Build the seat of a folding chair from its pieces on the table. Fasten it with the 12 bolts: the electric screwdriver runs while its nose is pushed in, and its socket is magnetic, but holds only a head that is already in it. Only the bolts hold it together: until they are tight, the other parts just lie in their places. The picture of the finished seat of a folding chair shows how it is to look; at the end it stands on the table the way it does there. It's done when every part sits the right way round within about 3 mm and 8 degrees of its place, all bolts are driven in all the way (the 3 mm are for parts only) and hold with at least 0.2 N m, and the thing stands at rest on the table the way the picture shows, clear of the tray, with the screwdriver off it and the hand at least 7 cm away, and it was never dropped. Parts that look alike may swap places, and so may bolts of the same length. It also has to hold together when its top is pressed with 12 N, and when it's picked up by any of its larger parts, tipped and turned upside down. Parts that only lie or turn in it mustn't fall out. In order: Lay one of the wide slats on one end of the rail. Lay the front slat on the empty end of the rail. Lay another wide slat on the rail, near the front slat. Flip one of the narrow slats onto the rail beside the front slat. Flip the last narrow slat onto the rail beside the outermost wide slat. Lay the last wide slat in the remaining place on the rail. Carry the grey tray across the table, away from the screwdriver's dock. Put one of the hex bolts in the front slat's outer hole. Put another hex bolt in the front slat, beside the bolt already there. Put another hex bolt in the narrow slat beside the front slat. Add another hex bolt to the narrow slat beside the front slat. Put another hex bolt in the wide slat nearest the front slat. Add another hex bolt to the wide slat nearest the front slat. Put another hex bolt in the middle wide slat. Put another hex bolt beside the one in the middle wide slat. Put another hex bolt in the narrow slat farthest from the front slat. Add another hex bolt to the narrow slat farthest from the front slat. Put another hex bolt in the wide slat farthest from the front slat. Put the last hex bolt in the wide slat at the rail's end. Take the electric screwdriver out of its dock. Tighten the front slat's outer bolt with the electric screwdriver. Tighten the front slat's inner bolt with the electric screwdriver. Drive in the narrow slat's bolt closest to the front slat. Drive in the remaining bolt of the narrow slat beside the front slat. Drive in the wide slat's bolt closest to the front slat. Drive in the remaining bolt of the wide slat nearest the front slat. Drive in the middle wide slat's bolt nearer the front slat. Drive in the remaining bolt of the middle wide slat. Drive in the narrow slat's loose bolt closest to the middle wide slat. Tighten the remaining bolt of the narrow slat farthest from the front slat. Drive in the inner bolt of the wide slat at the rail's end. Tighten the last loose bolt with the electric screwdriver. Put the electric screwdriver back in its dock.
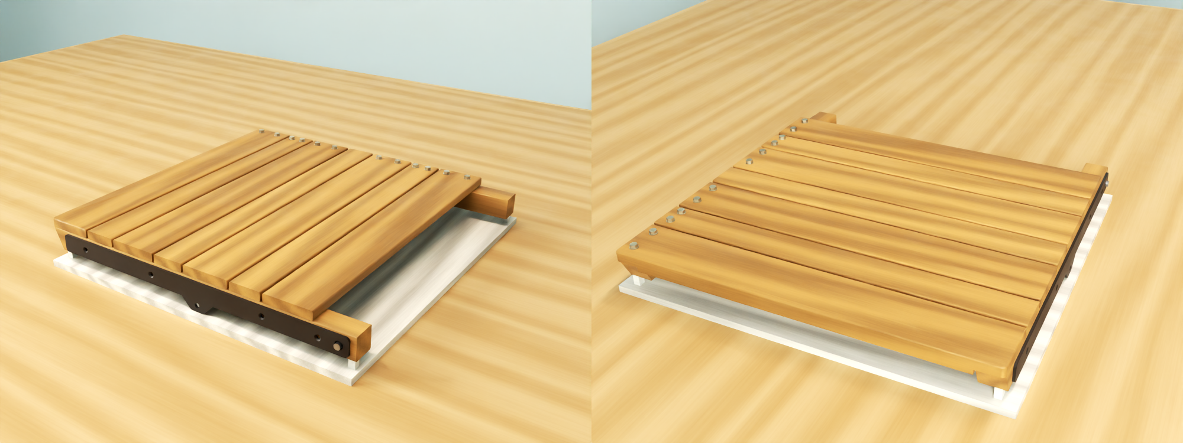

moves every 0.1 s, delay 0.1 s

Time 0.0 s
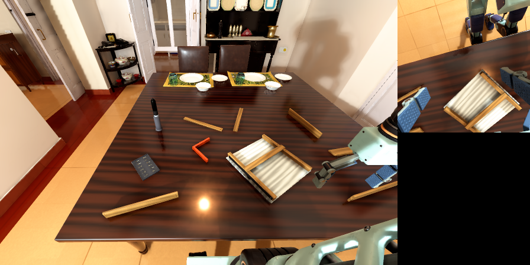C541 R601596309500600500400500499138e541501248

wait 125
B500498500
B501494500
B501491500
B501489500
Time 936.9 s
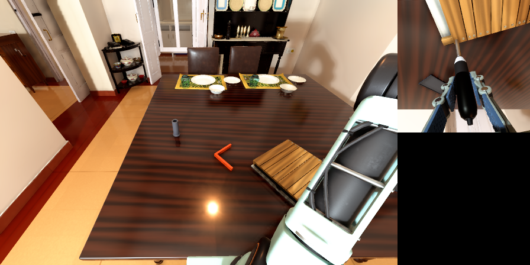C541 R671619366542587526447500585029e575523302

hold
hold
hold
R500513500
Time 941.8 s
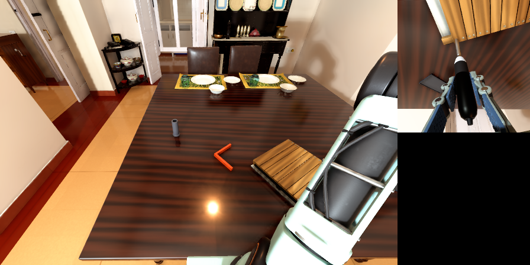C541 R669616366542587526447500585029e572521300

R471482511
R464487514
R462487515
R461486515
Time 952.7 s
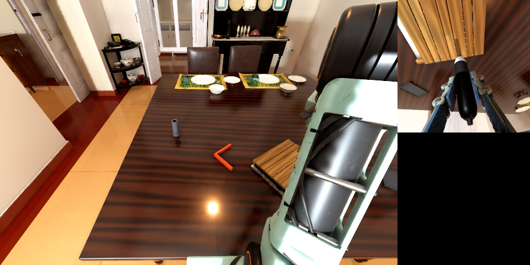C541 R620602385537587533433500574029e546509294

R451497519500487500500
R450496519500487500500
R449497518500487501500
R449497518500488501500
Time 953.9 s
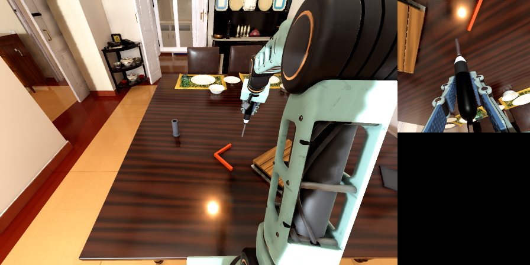C541 R555598410513587548404501526029e535509294

R450497519500488500500
R451497519500487500500
R450496519501487501500
R449496519501487501500
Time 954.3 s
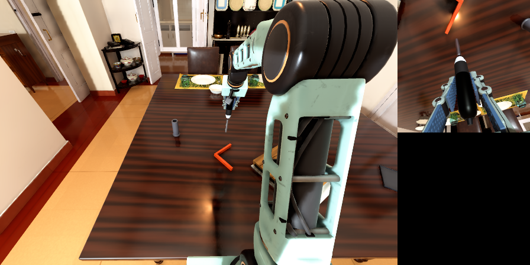C541 R536598417506587549401501510029e532511298

R449496518501487500500
R450496518501488500500
R449496519501488501500
R448496520500487501500
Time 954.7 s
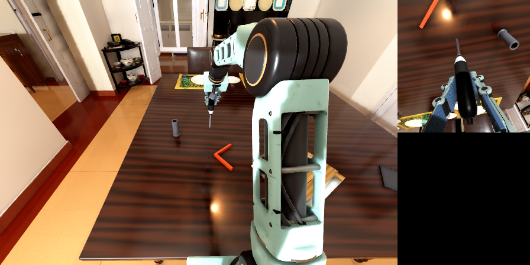C541 R514596425496587549400501491029e529515305

R449496520500487500500
R450497519501487500500
R450497519502488501500
R449497519501490501500
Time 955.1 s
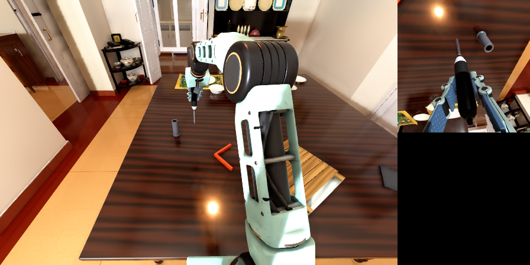C541 R489595435486587547405500470029e522526318

R451498519501494500500
R454500517501497501500
R462502514501499501500
R474507511
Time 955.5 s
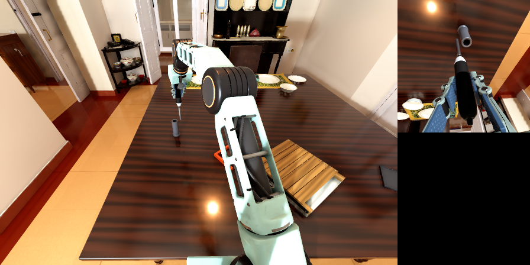C541 R470595441482587546407500463029e514537326

R486519506
R496528503
R499534500
R500536500
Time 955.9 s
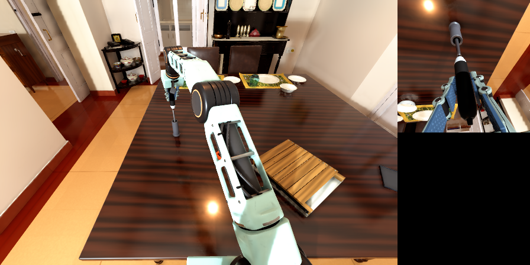C541 R463605444481587546407500463029e509544330

R501536499
R502533499
R501524500
R500515500
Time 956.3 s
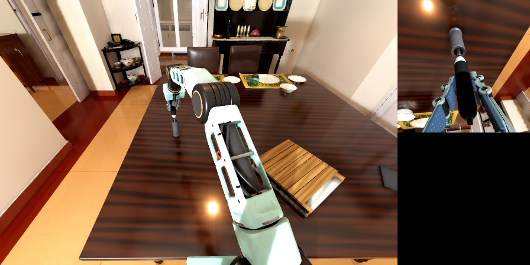C541 R463620444481587546407500462029e510546331

R500507499
hold
hold
hold
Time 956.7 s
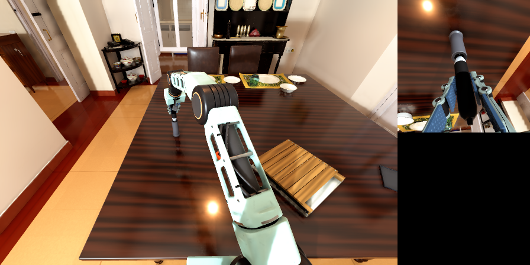C541 R463623444481587546407500463029e509547332

hold
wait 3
R500501500
R500503500
R500504500
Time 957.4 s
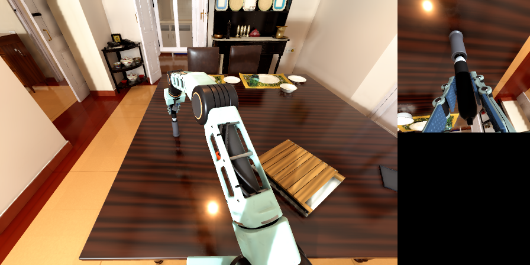C541 R463624444481587546407500463029e509547332

R500504499
R500503499
R500503500
R501504500
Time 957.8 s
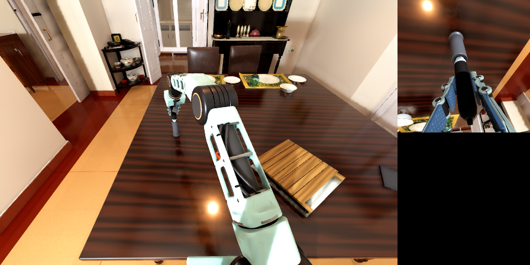C541 R463626444481587546407500463029e509547332

R501504500
R500504500
R500504500
hold
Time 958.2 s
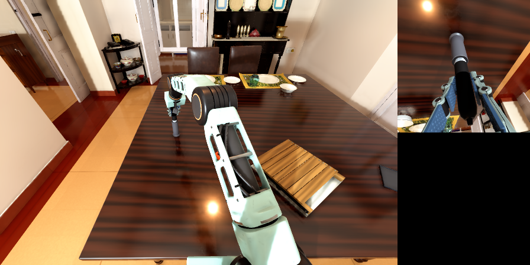C541 R463627444481587546407500463029e509548332

R500500500
hold
hold
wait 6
R500500500500500500523
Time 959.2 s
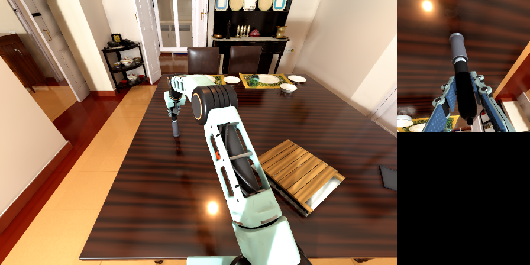C541 R463627444481587546407500463029e509548332

R500500501
hold
R500501500
hold
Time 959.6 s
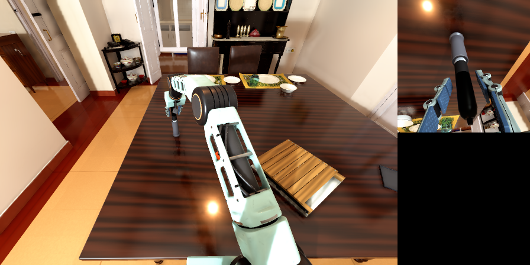C541 R463627444481587546407500463052e509548332

R501494497
R503484492
R506472485
R508464480
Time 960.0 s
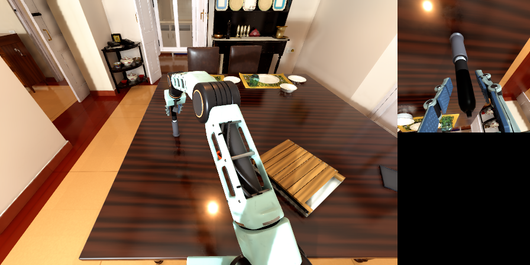C541 R464621441481586547407500463052e511541329

R509462480
R508464482
R506472485
R504481489
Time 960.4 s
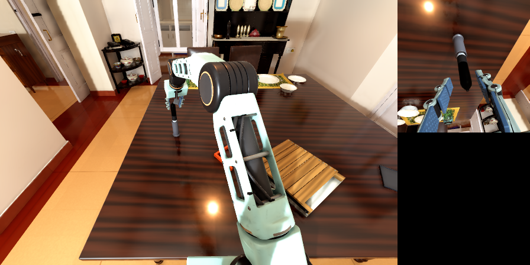C541 R467606433481586547407500463052e514530320

R502489494
R501495497
R500500499
hold
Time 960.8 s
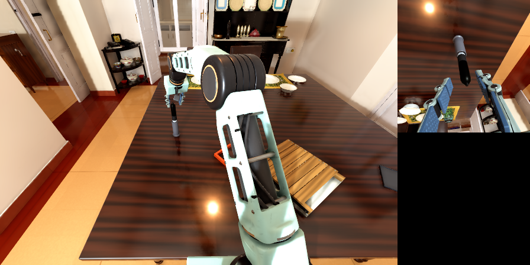C541 R468603431481587546407500463052e515528318

hold
hold
hold
hold
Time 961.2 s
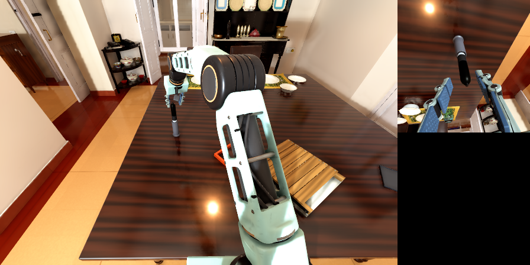C541 R468603431481587546407500463052e515528319

hold
hold
hold
hold
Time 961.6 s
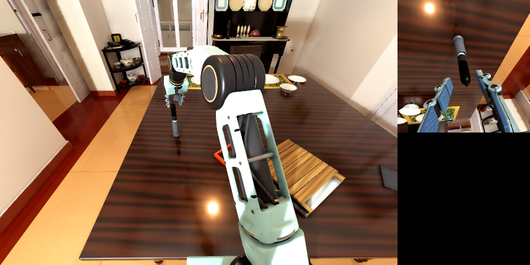C541 R468603431481587546407500463052e515528319

done
